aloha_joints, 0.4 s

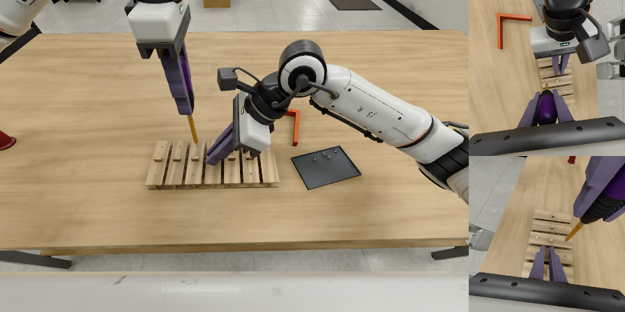R joints 64 26 -63 111 -100 79 -13, 397 50 57, 0 56 -83, 100 0 0, 11. L joints 92 23 -66 93 93 -115 -19, 449 95 174, 0 1 -100, -100 0 0, 31. Torso joints 222. Base. Camera 142 0 420, 58 0 -82, 0 -100 0
[1.608, 0.399, -1.145, 1.623, 1.627, -2.012, -0.329, 0.24, 1.110, 0.455, -1.092, 1.942, -1.746, 1.372, -0.233, 0.08, 0.222, 0.000, 0.000, 0.000]

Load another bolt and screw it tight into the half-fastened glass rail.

[1.596, 0.405, -1.149, 1.633, 1.620, -2.005, -0.328, 0.00, 1.108, 0.453, -1.094, 1.939, -1.747, 1.372, -0.234, 0.08, 0.222, 0.000, 0.000, 0.000]
